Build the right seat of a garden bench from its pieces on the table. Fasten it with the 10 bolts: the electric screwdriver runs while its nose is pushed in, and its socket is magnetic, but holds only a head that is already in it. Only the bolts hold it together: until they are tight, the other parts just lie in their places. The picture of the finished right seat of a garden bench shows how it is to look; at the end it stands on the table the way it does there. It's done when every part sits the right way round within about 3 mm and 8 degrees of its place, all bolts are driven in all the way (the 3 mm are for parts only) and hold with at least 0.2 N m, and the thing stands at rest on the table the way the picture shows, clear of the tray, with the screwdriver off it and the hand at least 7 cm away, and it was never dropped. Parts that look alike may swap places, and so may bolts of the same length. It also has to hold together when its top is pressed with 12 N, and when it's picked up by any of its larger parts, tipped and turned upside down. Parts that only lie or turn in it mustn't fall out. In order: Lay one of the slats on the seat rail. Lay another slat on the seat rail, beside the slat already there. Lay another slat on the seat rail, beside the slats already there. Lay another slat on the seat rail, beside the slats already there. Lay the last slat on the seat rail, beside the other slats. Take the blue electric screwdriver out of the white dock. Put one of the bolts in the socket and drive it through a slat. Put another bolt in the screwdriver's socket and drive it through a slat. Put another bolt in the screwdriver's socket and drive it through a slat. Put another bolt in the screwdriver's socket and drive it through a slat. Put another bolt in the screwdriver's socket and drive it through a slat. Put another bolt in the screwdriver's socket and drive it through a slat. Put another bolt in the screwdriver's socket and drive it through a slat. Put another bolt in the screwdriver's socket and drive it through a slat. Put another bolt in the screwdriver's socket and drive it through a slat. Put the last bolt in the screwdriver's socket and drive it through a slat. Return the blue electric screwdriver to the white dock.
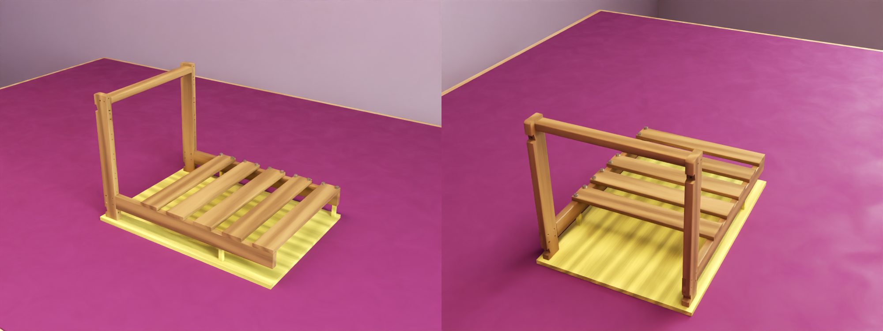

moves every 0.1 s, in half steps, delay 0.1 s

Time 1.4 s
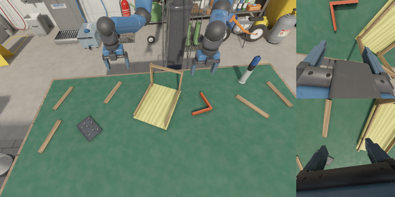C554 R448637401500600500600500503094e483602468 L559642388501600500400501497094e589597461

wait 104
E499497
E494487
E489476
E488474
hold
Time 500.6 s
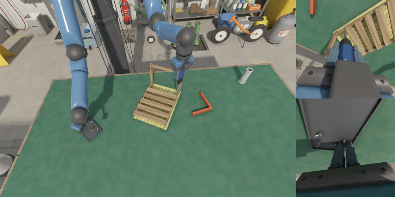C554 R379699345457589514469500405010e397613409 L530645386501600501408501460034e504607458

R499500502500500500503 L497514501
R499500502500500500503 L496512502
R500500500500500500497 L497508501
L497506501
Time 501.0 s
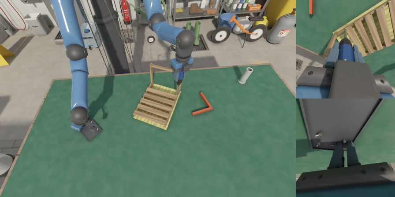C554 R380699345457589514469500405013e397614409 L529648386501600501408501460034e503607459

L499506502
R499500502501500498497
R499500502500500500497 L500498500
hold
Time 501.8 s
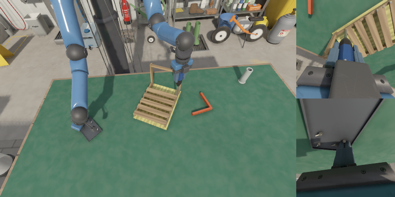C554 R380699345457589514470501405002e397614409 L529650386501600501408501460034e503608459

R505504499491500476500
R511504497487500459507
R514504497484500450500
R515504495484500453500
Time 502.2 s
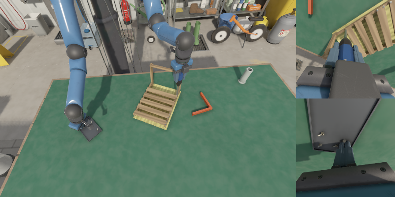C554 R381700344474596509470501405002e394617415 L529650386501600501408501460034e503608459

R515504495489500465500
R514506497495500481500
R513508498
R508510498
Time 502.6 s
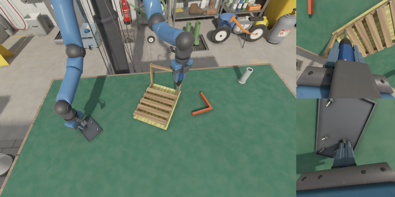C554 R385701343500600501470501405002e390619420 L529649386501600501408501460034e503608459

R505510499
R504508500
R506502501
R506490501
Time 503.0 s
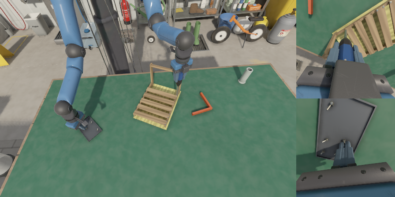C554 R386701343500600500470500405002e390619419 L529649386501600500408501460034e503608460

R504478500
R500472500
R499478502
R499488502
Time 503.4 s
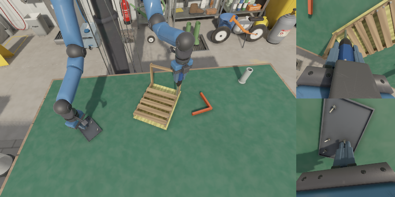C554 R387698343501600501470501405002e390620421 L529650386501600501408501460034e503608459

hold
hold
hold
hold
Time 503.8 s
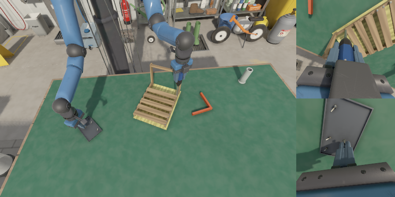C554 R386696343501600501470501405002e390620421 L529650386501600501408501460034e503608459

hold
hold
hold
hold
hold
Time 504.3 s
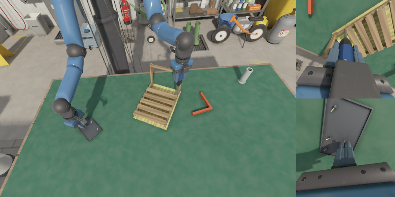C554 R386696343501600501470501405002e390620421 L529650386501600501408501460034e503608459

hold
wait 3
R500492500 L499498502
R500482500 L499500502
R512482503499500497500 L499504502
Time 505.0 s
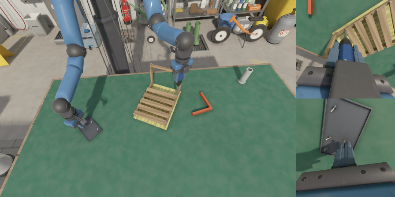C554 R387695343501600501470501405002e390620421 L529650386501600501408501460034e503608459

R531486507500498496500 L500508500
R555490513502494489500 L499508502
R579492516500492484500 L499510502
R596492519501490479500 L499512502
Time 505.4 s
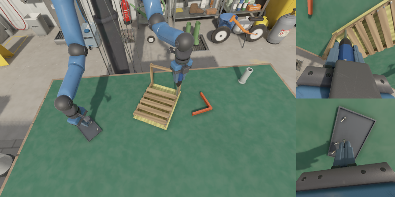C554 R396692345507600501473503404002e392621423 L529651386501600501408501460034e503608460

R603490519501490475500 L502512501
R608490519502488471500
R609490517502486471500
R609488517500486469500 L499510502
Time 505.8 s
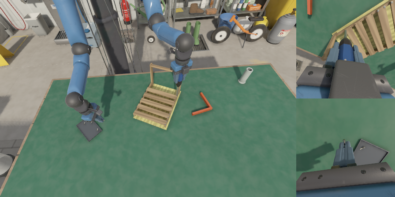C554 R418690349525597503482508402002e395622426 L529651386501600501408501460034e503608460

R610486516499486467500
R612488517498488466500
R611490518498488466500
R610490520498488466500
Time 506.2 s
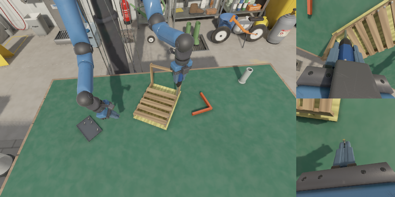C554 R443687353546588506494510401002e398622427 L529652386501600501408501460034e503608460

R609486517495488466500
R609486517494488468500
R608486519494490471500
R606488518494492471500 L499510502
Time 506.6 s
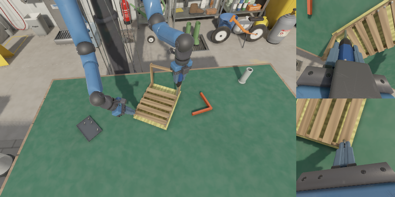C554 R466685358565575508505506400002e402621427 L529652386501600501408501460034e503608460

R604490517495494474500
R588492514495496481500
R566494510497496486500 L500510500
R542502507499498490500
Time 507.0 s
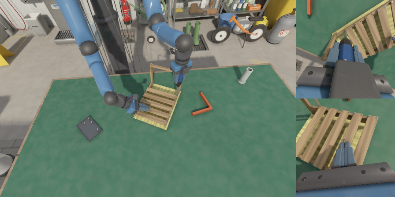C554 R487683362577564509511502401002e407620424 L529652386501600501408501460034e503608460

R522510502499500495500
R506516501 L499510502
R501514498
R501510498
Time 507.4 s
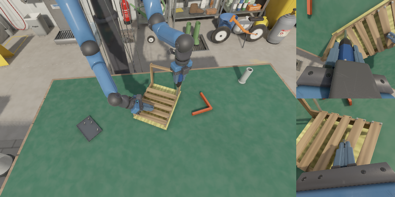C554 R491685363579561509511501401002e410619423 L529652386501600501408501460034e503608460

hold
hold
hold
L500510500
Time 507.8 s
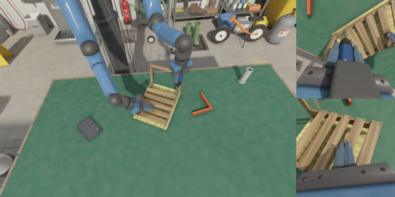C554 R491685362579561509511500401002e410618422 L529652386501600501408501460034e503608460

hold
hold
L500510500
hold
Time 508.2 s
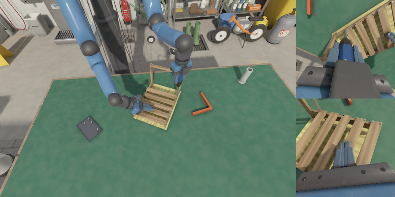C554 R491685362579561509511500401002e410618422 L529652386501600501408501460034e503608460

hold
hold
L500510500
hold
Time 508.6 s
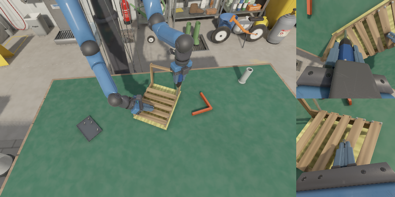C554 R491685362579561509511500401002e410618422 L529652386501600501408501460034e503608460

hold
hold
hold
hold
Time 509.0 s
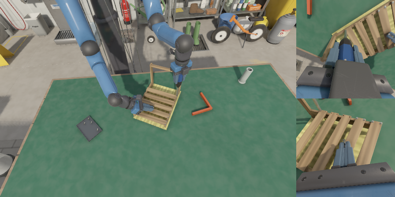C554 R491685362579561509511500401002e410618422 L529652386501600501409501459034e503608460

hold
hold
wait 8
L500506500
R500506500 L500502500
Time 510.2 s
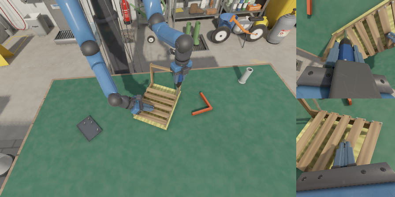C554 R491685362579561509511500401002e410618422 L529652386501600501408501460034e503608460

L502492501
L501476503
L499464502
L498464499
